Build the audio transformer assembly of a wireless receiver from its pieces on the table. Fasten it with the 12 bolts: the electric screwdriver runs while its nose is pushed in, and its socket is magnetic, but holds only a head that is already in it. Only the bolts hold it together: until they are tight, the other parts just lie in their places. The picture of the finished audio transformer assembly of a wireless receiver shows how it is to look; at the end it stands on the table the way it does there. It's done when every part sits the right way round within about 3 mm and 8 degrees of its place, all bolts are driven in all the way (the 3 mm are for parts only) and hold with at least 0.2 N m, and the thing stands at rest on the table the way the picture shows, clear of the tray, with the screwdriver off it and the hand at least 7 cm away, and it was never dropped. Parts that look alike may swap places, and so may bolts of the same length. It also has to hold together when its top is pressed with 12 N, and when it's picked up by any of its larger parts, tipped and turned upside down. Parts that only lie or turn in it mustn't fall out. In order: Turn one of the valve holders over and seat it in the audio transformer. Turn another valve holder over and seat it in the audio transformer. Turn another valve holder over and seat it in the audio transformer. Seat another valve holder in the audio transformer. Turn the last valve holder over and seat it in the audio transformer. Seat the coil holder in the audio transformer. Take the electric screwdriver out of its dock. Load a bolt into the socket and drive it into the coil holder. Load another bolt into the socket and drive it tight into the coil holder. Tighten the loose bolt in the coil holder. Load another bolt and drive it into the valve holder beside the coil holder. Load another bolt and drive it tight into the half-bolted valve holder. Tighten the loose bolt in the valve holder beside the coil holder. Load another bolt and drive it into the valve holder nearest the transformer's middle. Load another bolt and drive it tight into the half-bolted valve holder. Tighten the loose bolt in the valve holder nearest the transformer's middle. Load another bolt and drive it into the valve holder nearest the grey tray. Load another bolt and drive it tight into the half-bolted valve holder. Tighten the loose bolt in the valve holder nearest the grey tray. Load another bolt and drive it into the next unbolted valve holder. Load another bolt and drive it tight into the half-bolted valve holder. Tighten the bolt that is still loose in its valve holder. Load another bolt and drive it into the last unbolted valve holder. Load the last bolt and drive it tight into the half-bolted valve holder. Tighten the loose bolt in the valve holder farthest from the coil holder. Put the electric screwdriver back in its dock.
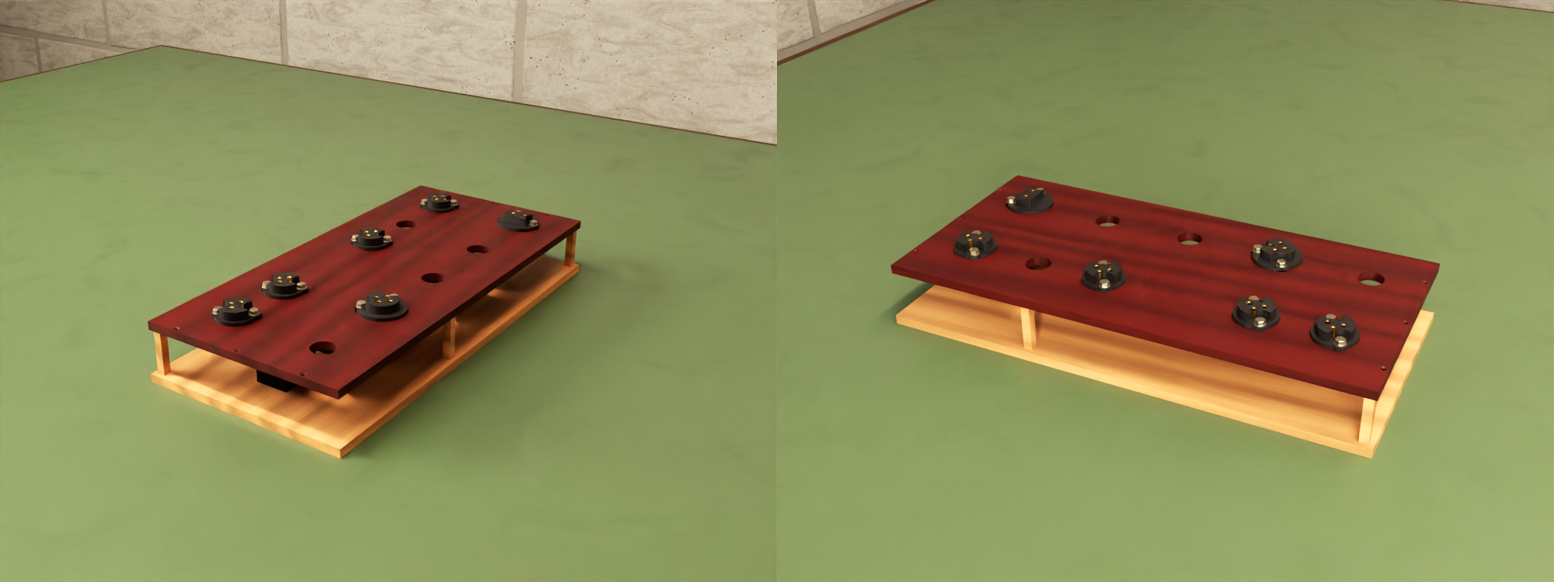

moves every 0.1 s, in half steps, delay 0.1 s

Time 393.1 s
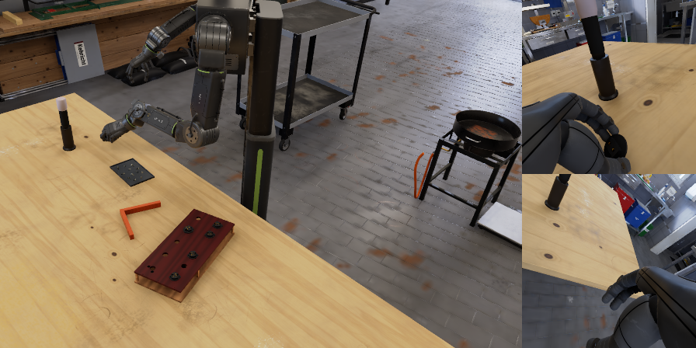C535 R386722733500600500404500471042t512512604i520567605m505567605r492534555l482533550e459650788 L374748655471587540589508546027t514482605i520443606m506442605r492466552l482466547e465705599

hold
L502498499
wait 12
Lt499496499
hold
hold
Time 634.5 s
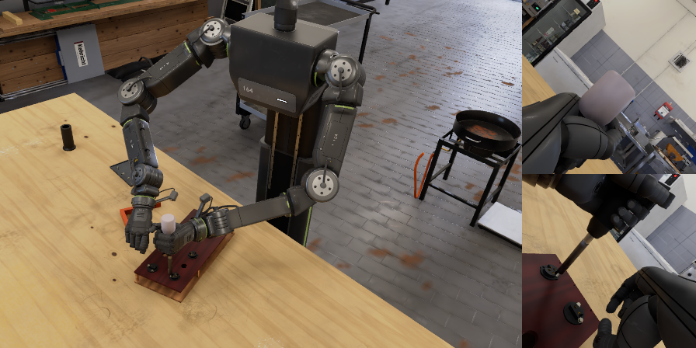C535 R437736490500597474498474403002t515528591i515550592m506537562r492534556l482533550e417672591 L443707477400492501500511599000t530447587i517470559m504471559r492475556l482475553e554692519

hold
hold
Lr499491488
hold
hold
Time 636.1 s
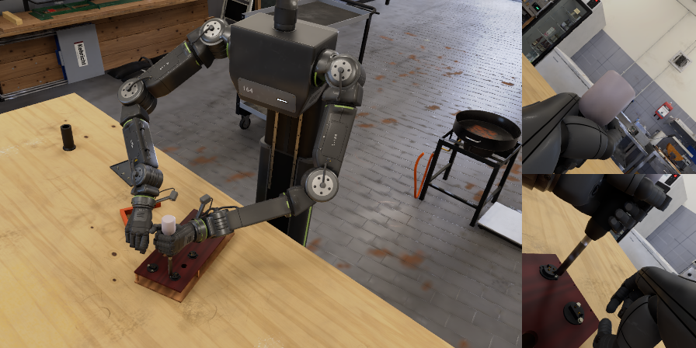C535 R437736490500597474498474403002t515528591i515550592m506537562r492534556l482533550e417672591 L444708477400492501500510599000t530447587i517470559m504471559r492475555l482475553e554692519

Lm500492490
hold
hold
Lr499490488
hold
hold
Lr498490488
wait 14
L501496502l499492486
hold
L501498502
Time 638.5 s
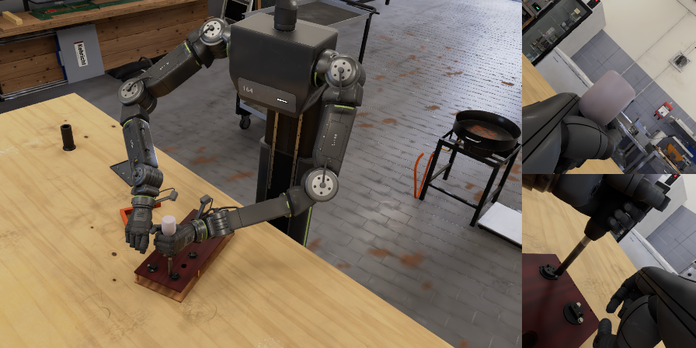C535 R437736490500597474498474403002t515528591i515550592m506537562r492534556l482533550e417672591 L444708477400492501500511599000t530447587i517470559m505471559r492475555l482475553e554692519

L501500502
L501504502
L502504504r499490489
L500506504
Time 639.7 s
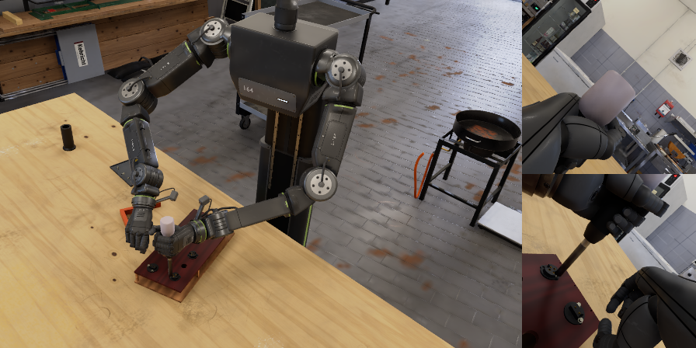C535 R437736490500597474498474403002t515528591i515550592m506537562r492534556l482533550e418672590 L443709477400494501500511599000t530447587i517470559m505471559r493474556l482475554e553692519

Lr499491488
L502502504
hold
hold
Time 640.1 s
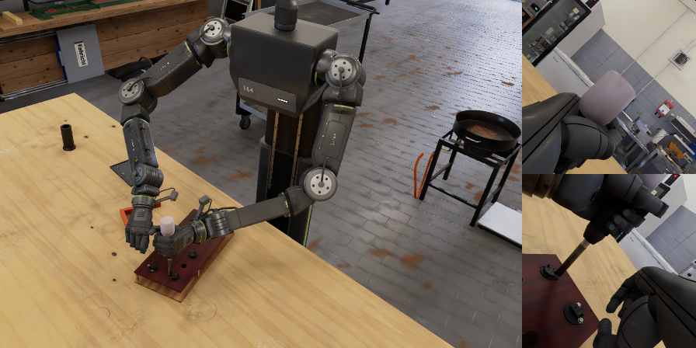C535 R437736490500597474498474403002t515528591i515550592m506537562r492534556l482533550e417672590 L443709477400494501501511599000t530447587i517470559m505471559r493475556l482475553e553692519

L501504502
hold
hold
hold
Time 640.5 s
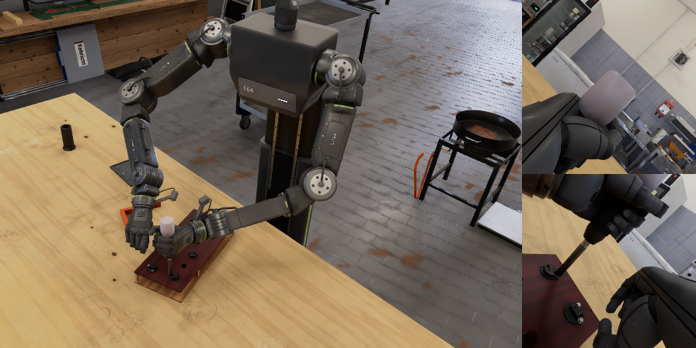C535 R437736490500597474498474403002t515528591i515550592m506537562r492534556l482533550e417672590 L443709477400494501501511599000t530447587i517470559m505471559r493475555l482475553e553692519

hold
hold
hold
hold
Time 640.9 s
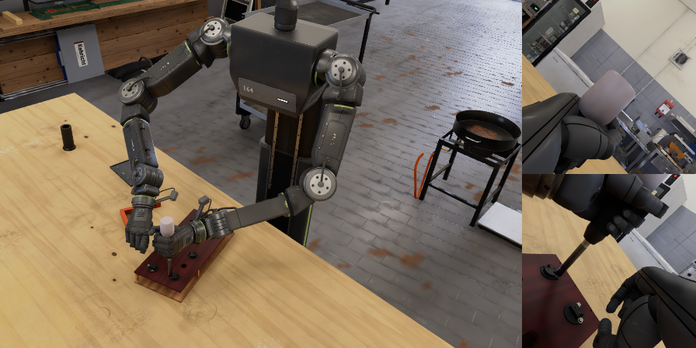C535 R437736490500597474498474403002t515528591i515550592m506537562r492534556l482533550e417672590 L443709477400494501501511599000t530447587i517470559m505471559r493475555l482475553e553692519

Li501491487
hold
hold
hold
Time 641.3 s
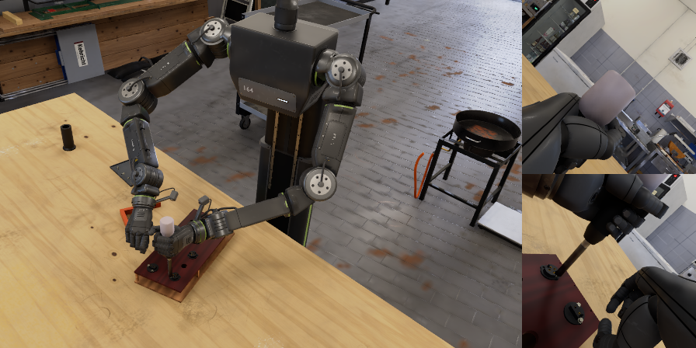C535 R437736490500597474498474403002t515528591i515550592m506537562r492534556l482533550e417672590 L443709477400494501501511599000t530447587i517470559m505471559r493475555l482475553e553692519

hold
hold
hold
hold
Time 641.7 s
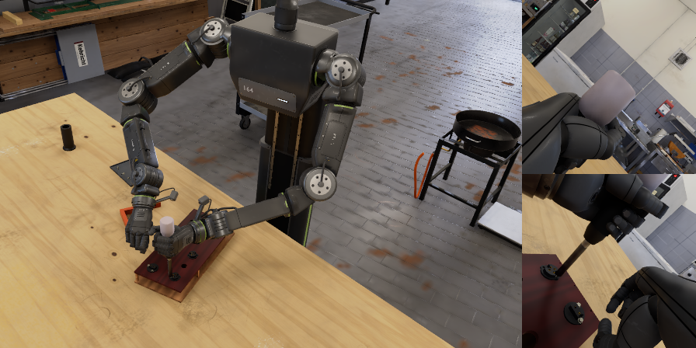C535 R437736490500597474498474403002t515528591i515550592m506537562r492534556l482533550e417672590 L443709477400494501501511599000t530447587i517470559m505471559r493475555l482475553e553692519

L504502503m500492489
L504500503
L504496503i501491488l500492484
L504494503
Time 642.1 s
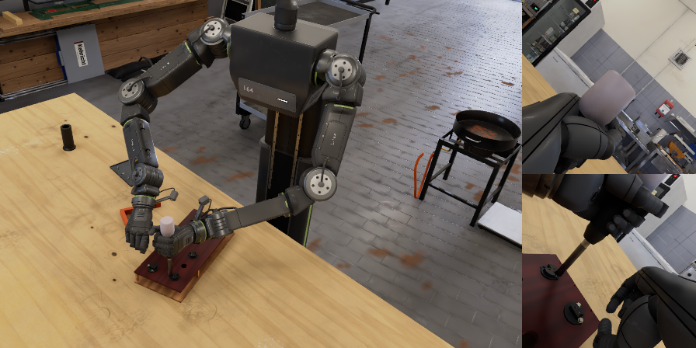C535 R437736490500597474498474403002t515528591i515550592m506537562r492534556l482533550e417672590 L443709477400494501501511599000t530447587i517470559m505471559r493475555l482475553e553692519

L505492502
L505492502
L505492502
L504492503m500491490
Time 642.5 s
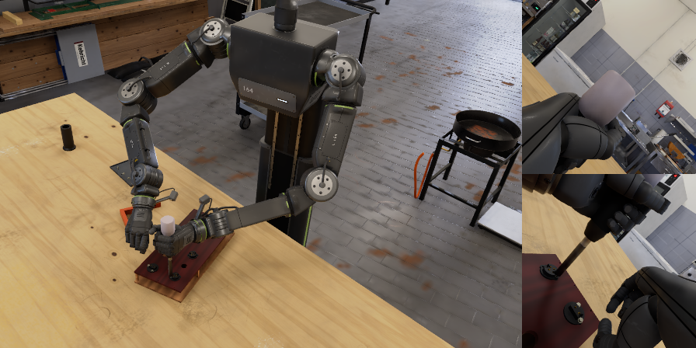C535 R437736490500597474498474403002t515528591i515550592m506537562r492534556l482533550e417672590 L443709477400493501500511599000t530447587i517470559m505471558r493475555l482476553e554692519

hold
hold
hold
hold
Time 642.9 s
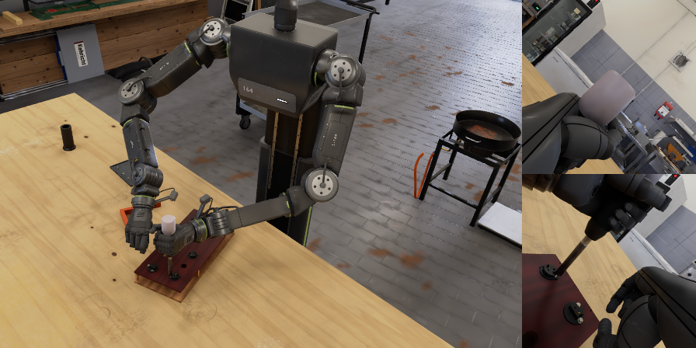C535 R437736490500597474498474403002t515528591i515550592m506537562r492534556l482533550e417672591 L444708477400492501500511599000t530447587i517470559m505471559r493475555l482476553e554692519

hold
hold
hold
hold
Lm499491490r499490489l501491485
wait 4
Ll500491485
hold
hold
hold
Lm500491490
Ll499492485
hold
hold
L501496502
hold
L502498504
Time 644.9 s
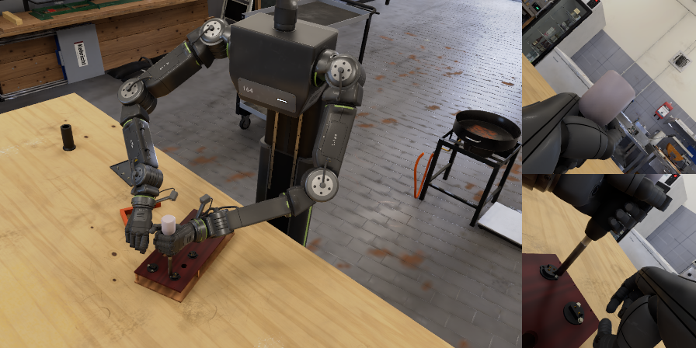C535 R437736490500597474498474403002t515528591i515550592m506537562r492534556l482533550e417672591 L444708477400492501500511599000t530447587i517470559m504471559r493475556l482476553e554692519

L502500504i502490489
L502504504
L501504502
L501506502l500491485
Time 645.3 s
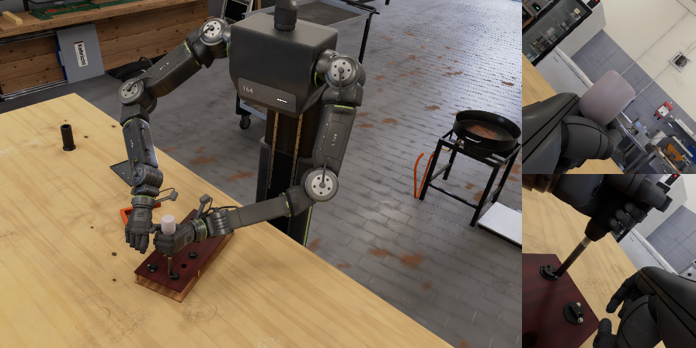C535 R437736490500597474498474403002t515528591i515550592m506537562r492534556l482533550e417672591 L443708477400492501500511599000t530447587i517470559m505471559r493475556l482476553e554692519

L500506500r498491488
hold
L500504500i501491488
L500504500
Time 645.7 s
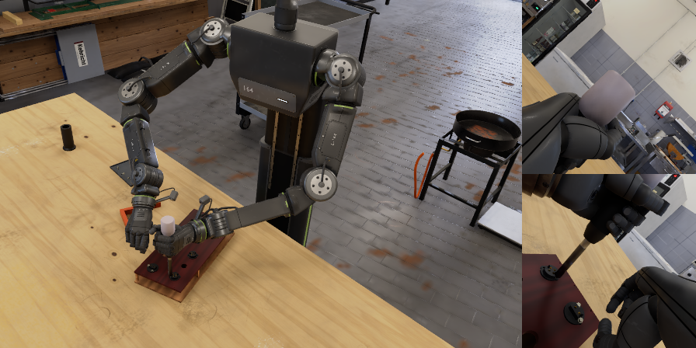C535 R437736490500597474498474403002t515528591i515550592m506537562r492534556l482533550e417672590 L443709477400493501500511599000t530447587i517470559m505471559r492475555l482475553e553692519

hold
L502502504
hold
hold
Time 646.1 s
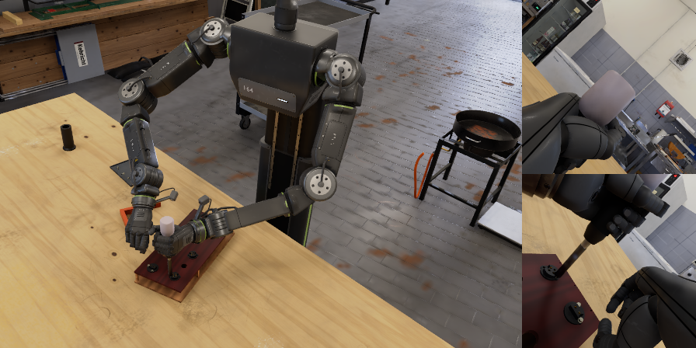C535 R437736490500597474498474403002t515528591i515550592m506537562r492534556l482533550e417672590 L443709477400493501500510599000t530447587i517470559m505471559r492475555l482475553e553692519

hold
L503500501r499490489
hold
Li501491488
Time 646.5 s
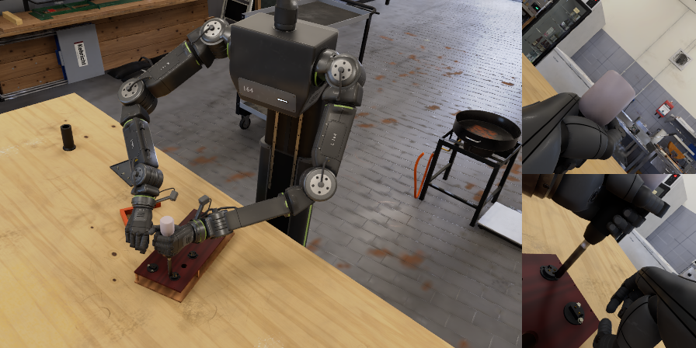C535 R437736490500597474498474403002t515528591i515550592m506537562r492534556l482533550e417672590 L443709477400493501500511599000t530447587i517470559m505471559r492475555l482475553e553692519

L504502503
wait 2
L503502501
L501504502
hold
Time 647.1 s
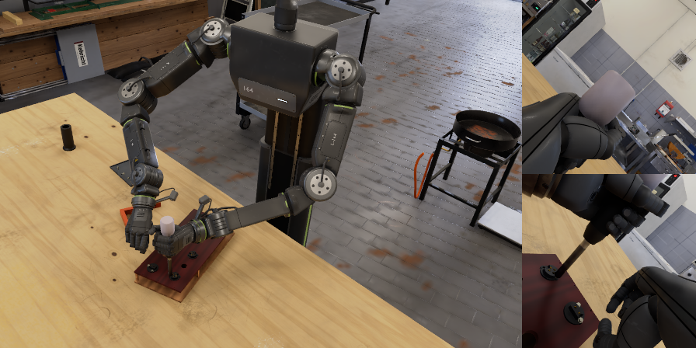C535 R437736490500597474498474403002t515528591i515550592m506537562r492534556l482533550e417672590 L443709477400493501500511599000t530447587i517470559m505471559r492475556l482475553e553692519

hold
L503502501i500491488
hold
hold
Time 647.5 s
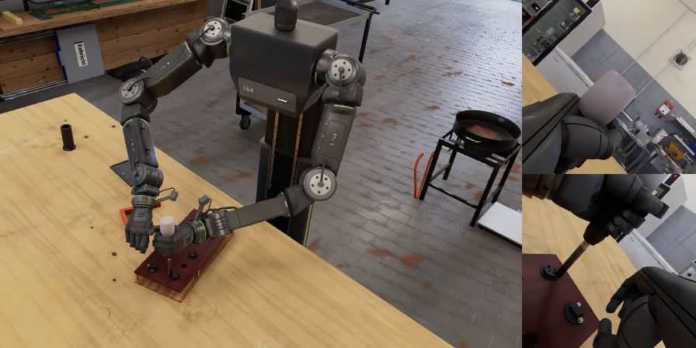C535 R437736490500597474498474403002t515528591i515550592m506537562r492534556l482533550e417672590 L443709477400494501500511599000t530447587i517470559m505471559r492475556l482475553e553692519

hold
Lt499498498i501491488r499491488
Lt499497498
hold
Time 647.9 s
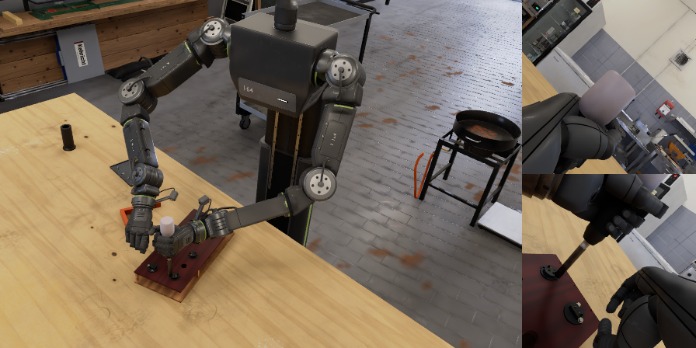C535 R437736490500597474498474403002t515528591i515550592m506537562r492534556l482533550e417672590 L443709477400493501500511599000t529447587i516470559m505471559r492475556l482475553e553692519

hold
Lt499498499
hold
hold
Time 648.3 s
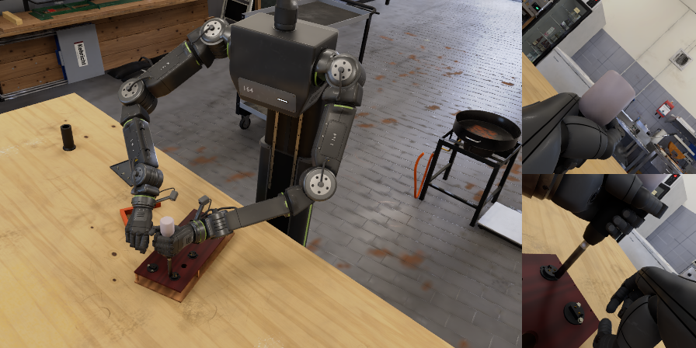C535 R437736490500597474498474403002t515528591i515550592m506537562r492534556l482533550e417672590 L443709477400493501500511599000t529446586i516470559m505471559r492475555l482475553e553692519

Lt500499500
hold
L504498503
L505494502t499498499
L505494502
L505492502i502491488m500491490
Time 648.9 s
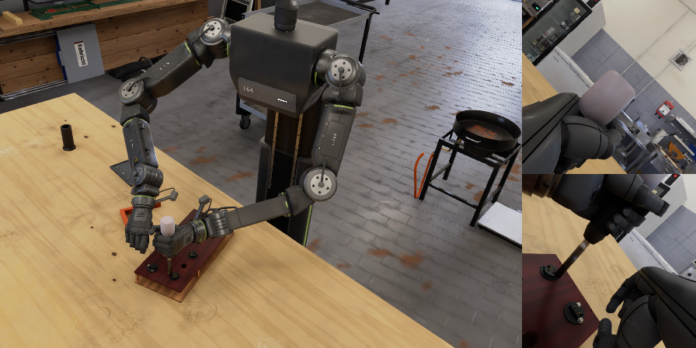C535 R437736490500597474498474403002t515528591i515550592m506537562r492534556l482533550e417672590 L443709477400493501500511599000t530447587i516470559m505471559r492475555l482475553e553692519

L505490502t499497498
L504488503
L502488504t499498499
L502492504
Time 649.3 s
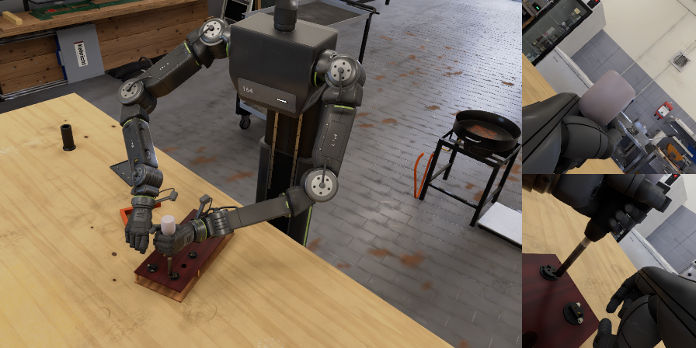C535 R437736490500597474498474403002t515528591i515550592m506537562r492534556l482533550e417672591 L443708477400492501500510599000t530447586i517470559m505471559r492475555l482475553e554692519

L501494502
Li501491488
Ll500491486
hold
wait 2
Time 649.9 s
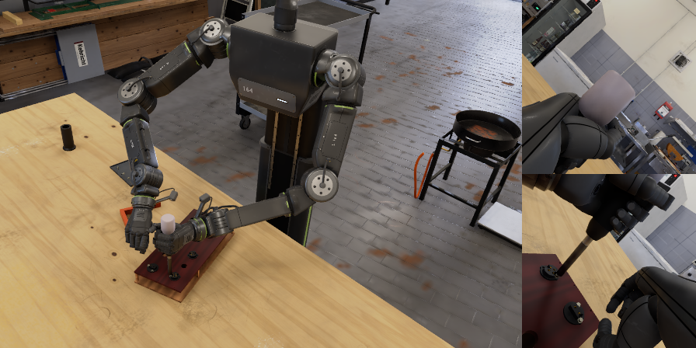C535 R437736490500597474498474403002t515528591i515550592m506537562r492534556l482533550e417672591 L443707477400492501500511599000t530447587i517470559m505471559r492475555l482475554e554692519

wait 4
L501496502
L501490502
L502482504
L504476503
L504476503
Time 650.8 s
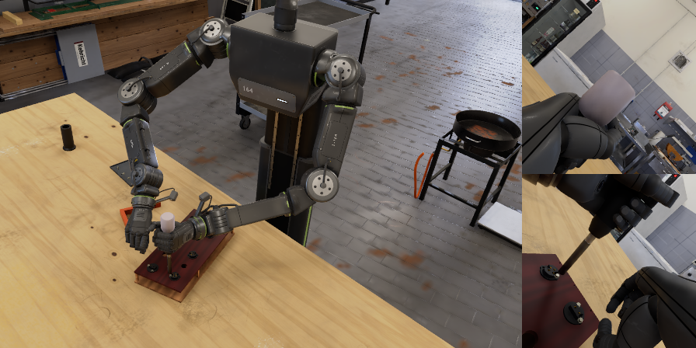C535 R437736490500597474498474403002t515528591i515550592m506537562r492534556l482533550e417672591 L443706477400492501500510599000t530447587i517470559m505471559r492475555l482475554e554692519

L504482503
L503488501l500492485
Lm500492490r500490489
Li500491487
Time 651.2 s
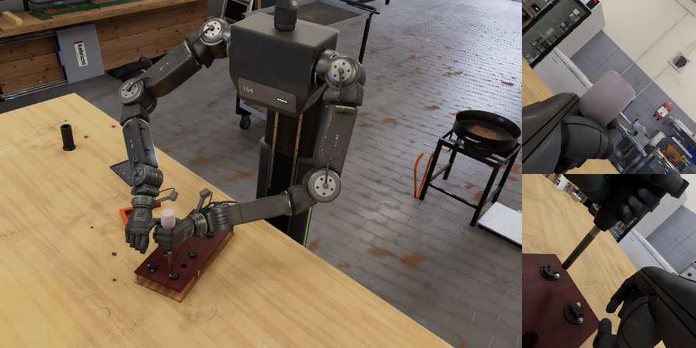C535 R437736490500597474498474403002t515528591i515550592m506537562r492534556l482533550e417672591 L443703477400492501500510599000t530447587i517470559m505471559r492475555l482475554e556692519

hold
hold
hold
Lr499491488
Lt499498498i501491488
Lt499497498
Lr498490488
hold
Lt499498499
hold
hold
hold
Lt499499499i502491488
hold
hold
Lm499492490
Ll499492485
hold
Li501491488
hold
Lr499490488l500492485
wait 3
Lm500492490
L504498503
R504500512500500496500 L513498503503498501500
R504504525499500489500 L527498504506494504500
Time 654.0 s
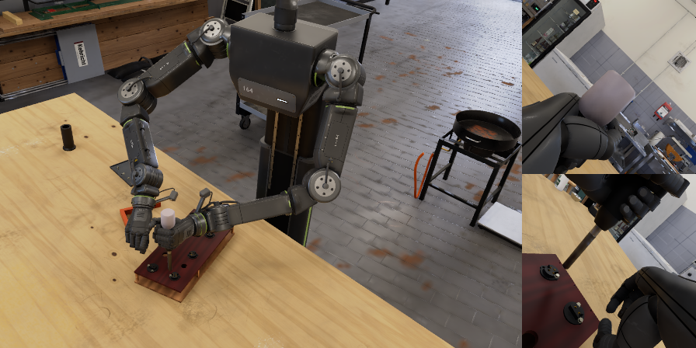C535 R437736490500597474498474403002t515528591i515550592m506537562r492534556l482533550e417672591 L443703477400492501500510599000t529447586i517470559m504471559r492475555l482475553e556692519

R503510546500502478500 L549498508512488510500
R501514563501502468500 L573496514516482514500l501491484
R501518576502504461500 L591494516520478517500
R500522583502504456500 L599492519521476519500
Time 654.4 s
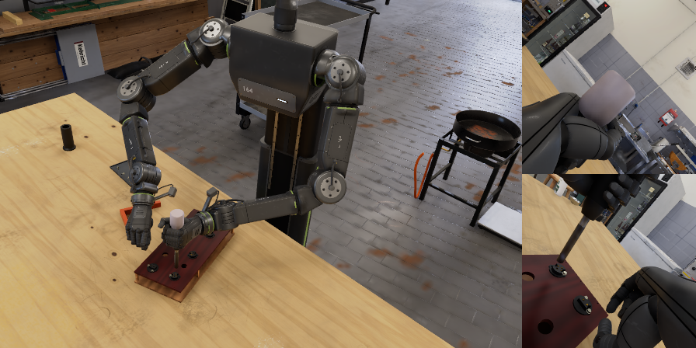C535 R438738496510596475495475403002t515528591i515550592m506537562r492534556l482533550e415671596 L450703478401488495494504600000t529447586i517470559m504471559r492475555l482475553e561695522

R502522587501506454500 L604492519523476519500
R501522589500508453500 L606492518524474521500
R496518589499512454500 L605490516524474521500m500492490
R489514589496518457500 L605488516523474522500e568506540
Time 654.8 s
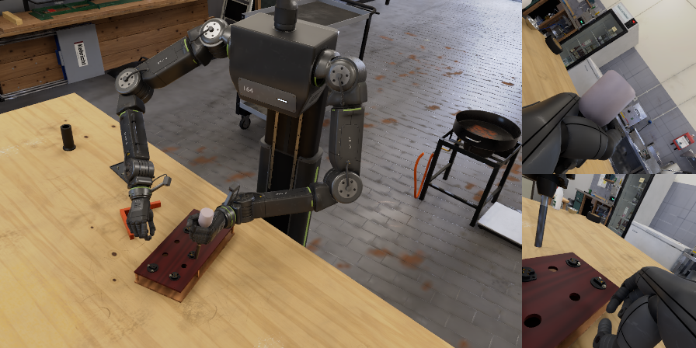C535 R438741510533591475486478403002t515528591i515550592m506537562r492534556l482533550e412669606 L467702480404479479481490598000t529447586i517470559m504471559r492475555l482475553e575699530

R484514591495522460500 L606488513523474522500l500492484
R480512593493526461500 L606488513523474522500
R479510594493528465500 L604490514524474521500r500490489
R477506595495532469500 L602492515524474521500
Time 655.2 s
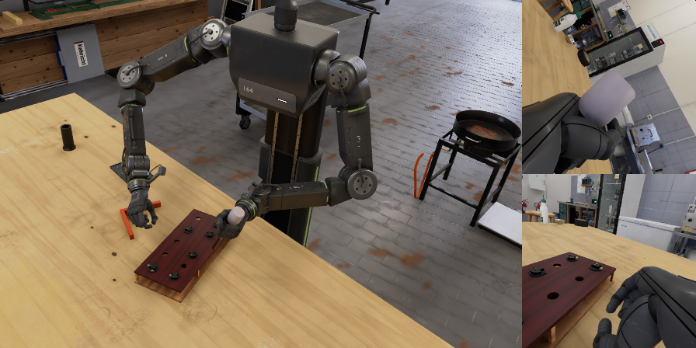C535 R436744525551580467469482407002t515528591i515550592m506537562r492534556l482533550e411669619 L485700482412472462469473591000t529447586i517470559m505471559r492475555l482475553e587700537

R475502596496536475500 L602498515524472521500l499492485
R473498597498542479500 L604506514524472521500
R470496599500544482500 L602520515523474522500i500490488
R468496600502544486500e563506614 L599532519522474520500r498490488
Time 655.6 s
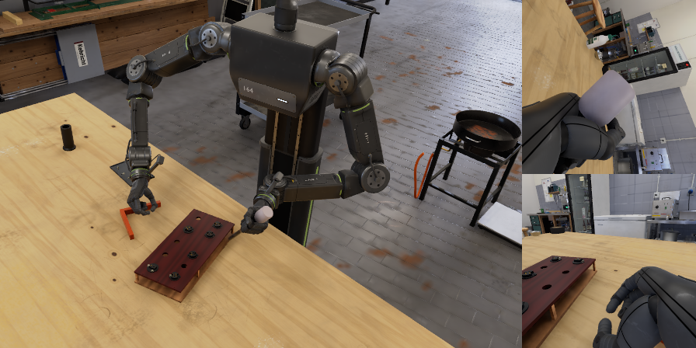C535 R433744538556571456451485414002t515528591i515550592m506537562r492534556l482533550e416670636 L500700484421470447461459582000t529447586i517470559m505471559r493474556l482476553e597698545

R467502598504544491500 L597542518523474519500
R468510595508546494500 L596548516523474519500
R466518596513546498500 L595552514523474519500t500498499l500491485
R464522600516546501500 L596554511523474519500t500497499i501491488
